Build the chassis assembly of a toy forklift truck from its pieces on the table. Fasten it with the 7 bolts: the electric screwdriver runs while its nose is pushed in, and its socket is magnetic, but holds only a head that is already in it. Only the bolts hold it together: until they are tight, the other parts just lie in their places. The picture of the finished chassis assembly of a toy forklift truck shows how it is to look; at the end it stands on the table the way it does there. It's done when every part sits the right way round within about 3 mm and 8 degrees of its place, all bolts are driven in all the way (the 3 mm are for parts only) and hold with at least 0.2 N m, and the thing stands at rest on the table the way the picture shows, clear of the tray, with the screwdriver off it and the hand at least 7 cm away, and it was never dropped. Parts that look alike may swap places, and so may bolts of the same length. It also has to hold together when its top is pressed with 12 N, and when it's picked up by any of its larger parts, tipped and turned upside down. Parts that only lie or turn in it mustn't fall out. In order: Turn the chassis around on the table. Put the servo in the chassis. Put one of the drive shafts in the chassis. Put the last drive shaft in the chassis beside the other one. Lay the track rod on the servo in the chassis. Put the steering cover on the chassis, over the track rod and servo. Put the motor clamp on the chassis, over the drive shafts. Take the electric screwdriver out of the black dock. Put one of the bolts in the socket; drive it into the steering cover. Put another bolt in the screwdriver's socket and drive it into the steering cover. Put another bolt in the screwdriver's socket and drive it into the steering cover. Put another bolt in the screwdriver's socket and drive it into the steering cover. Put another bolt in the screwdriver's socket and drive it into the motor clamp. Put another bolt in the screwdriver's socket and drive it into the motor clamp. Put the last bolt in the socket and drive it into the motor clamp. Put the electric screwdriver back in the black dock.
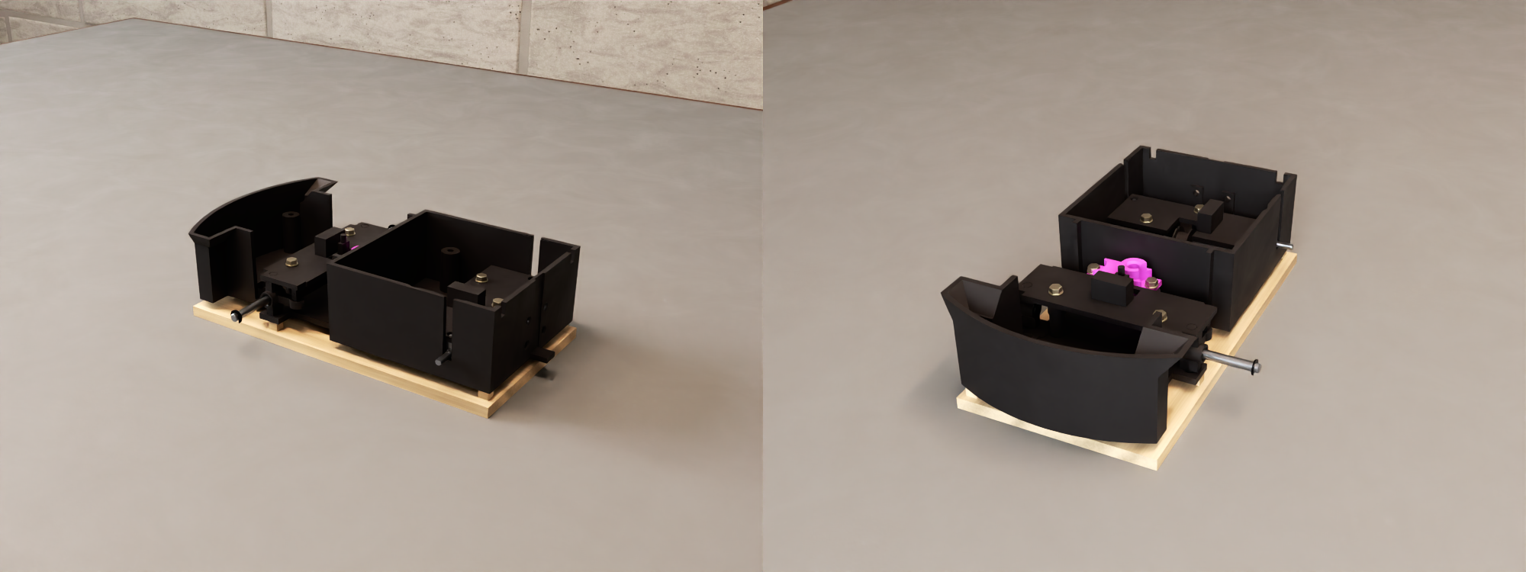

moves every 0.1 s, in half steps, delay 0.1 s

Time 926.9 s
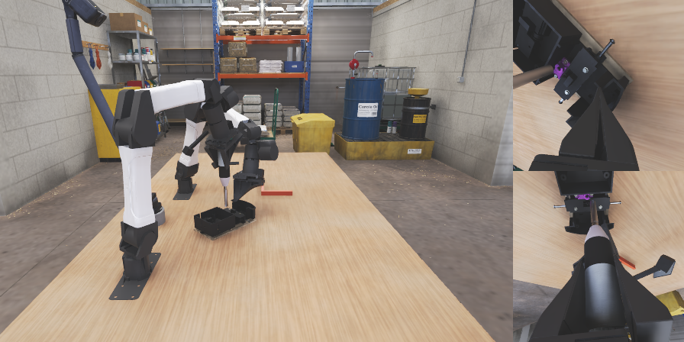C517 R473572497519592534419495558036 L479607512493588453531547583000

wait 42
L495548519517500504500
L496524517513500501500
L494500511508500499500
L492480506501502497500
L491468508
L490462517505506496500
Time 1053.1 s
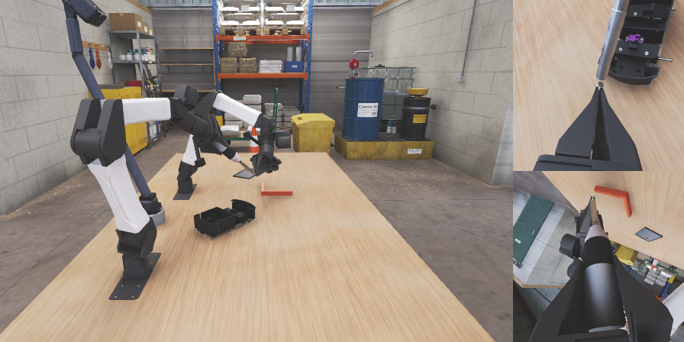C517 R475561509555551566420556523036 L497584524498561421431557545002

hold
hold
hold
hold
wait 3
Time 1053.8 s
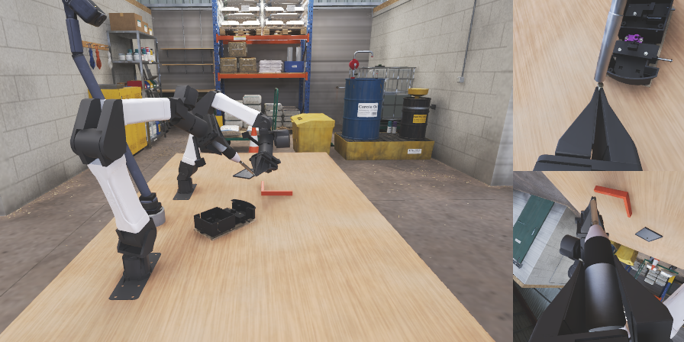C517 R475561509555551566420556524036 L497584523498561421432557546002

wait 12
R515426511 L497492497499500494500
R515430511524504485500 L498486494497502497500
R514432512522502486500 L499482492491502499500
R514434512 L497480493
L494478492489504500500
R514440512521502487500 L492474491487504501500
R514444512519504488500 L489472489487504501500
R515450509517504489500 L486468488486504504500
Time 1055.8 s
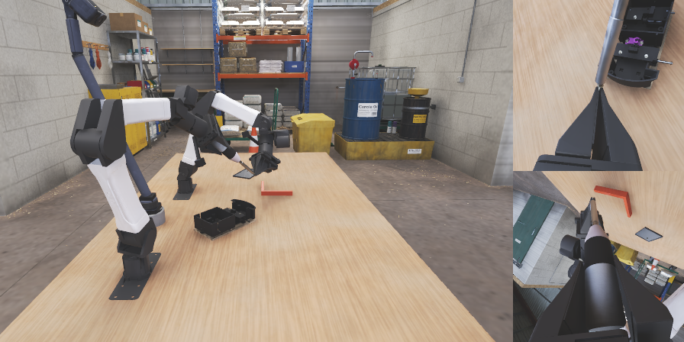C517 R475561508555551565420556524036 L497583523498559420432558545002

R515450511 L484470487
R516440517522502486500 L484470487488506503500
R515432524527502486500
R515428531529500486500 L484472487
R515426531531502487500
R516426528535508490500
R519426524541516494500
R519424524548522499500
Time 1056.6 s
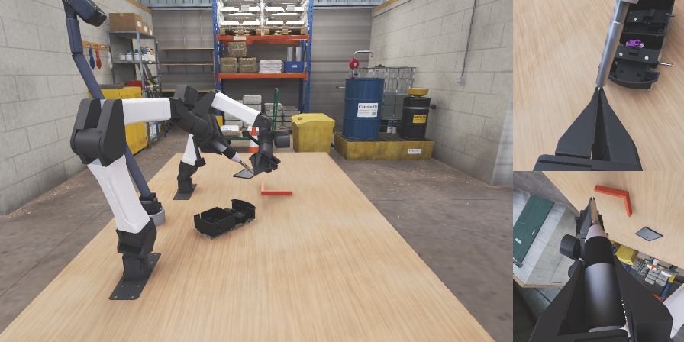C517 R475561509555551566420555524036 L496583523497559419432558544002

R521424524554528503500
R521424524558534508500
R521426524560536509500
R523430518561540511500
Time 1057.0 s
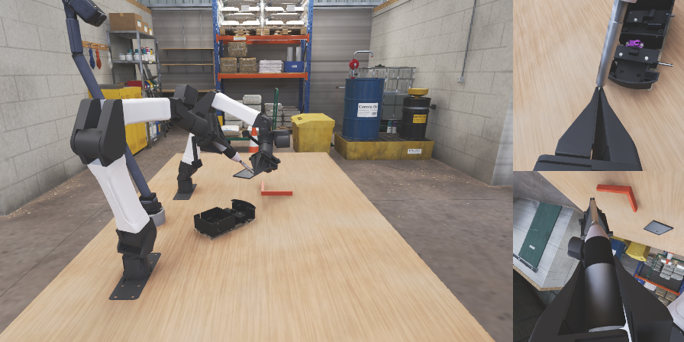C517 R476560509559549564420546539036 L496583523497558419432558544002

R524432516561542511500
R524432516562542513500
R522432517562544513500
R522434517562544513500
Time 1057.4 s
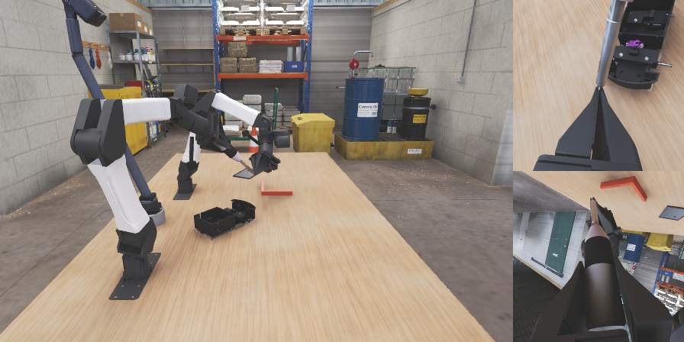C517 R476560509564546561424531557036 L496583523497558419432558544002

R521438513560544514500
R519450505555544516500
R517456499551544518500
R517458499551544518500
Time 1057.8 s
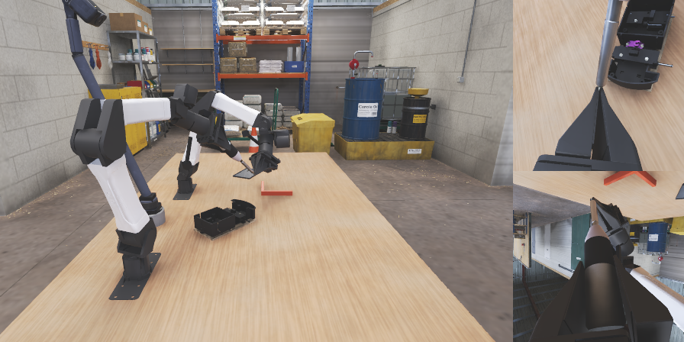C517 R477559508569545557431516571036 L496583523497558419432558544002

R515458500551544518500
R515458500551544518500
R515458500551544518500 L486476488
R515460500553544517500
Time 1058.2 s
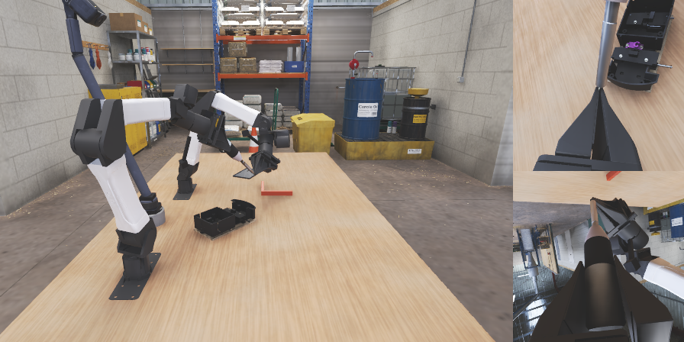C517 R477559508574544551445496583036 L496582523497558418431558544001

R513460501553542517500
R513460501550542516500
R513460501549540514500
R513460501544534512500
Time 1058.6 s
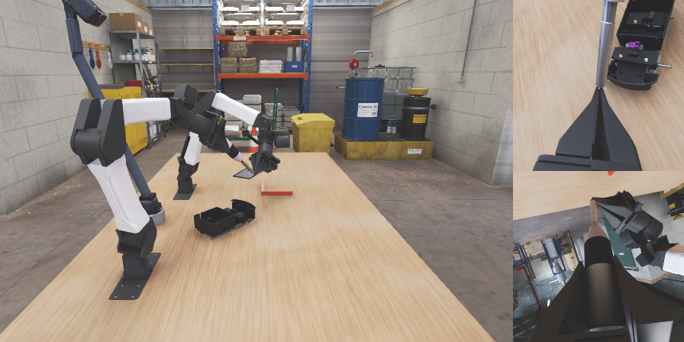C517 R477560508577544547458480588036 L496582523497558419431558544001

R515460500538530508500
R513458501 L486476488490504502500
hold
hold
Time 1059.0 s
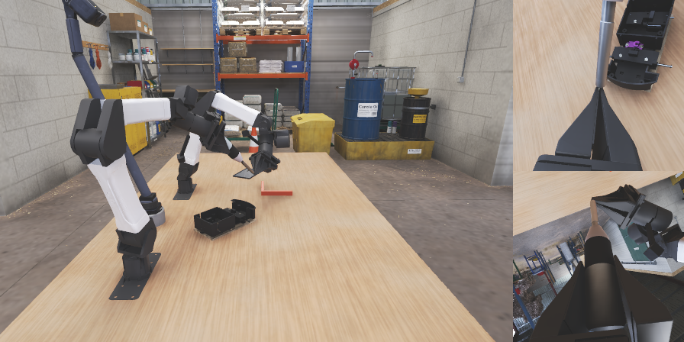C517 R478560507579544543468469590036 L496583523497558419431558544001

hold
hold
hold
hold
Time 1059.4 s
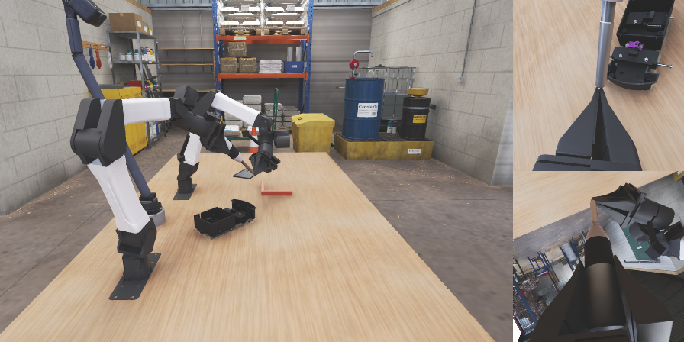C517 R478560507579545543470468590036 L496583523497558419431558544001

hold
hold
hold
hold
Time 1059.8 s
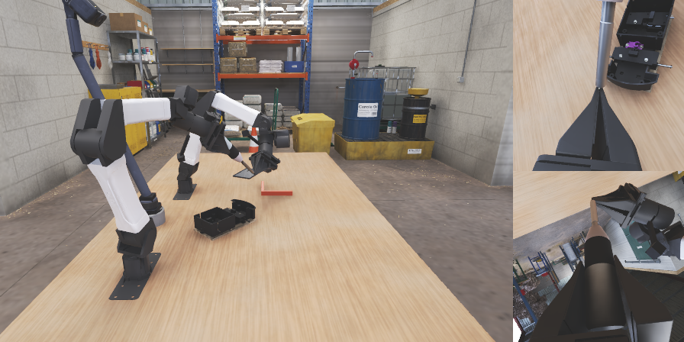C517 R478560507579545542470468590036 L496582523497558418431558544001

R512458503517508493500
hold
hold
hold
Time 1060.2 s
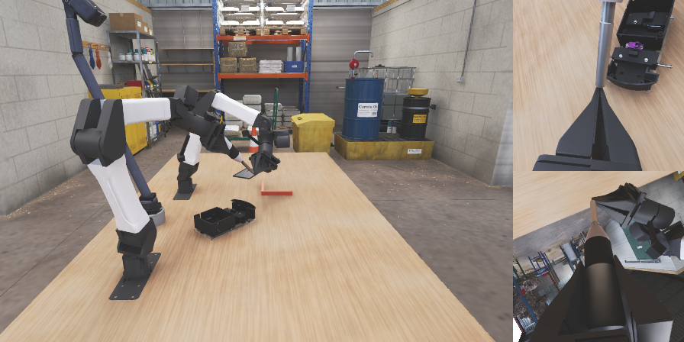C517 R478560507579545542470468590036 L496582522497558418431558544001

hold
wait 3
L487478490
R512450508518506490500 L491484493494502501500
R512440512521502487500 L497494497499502498514
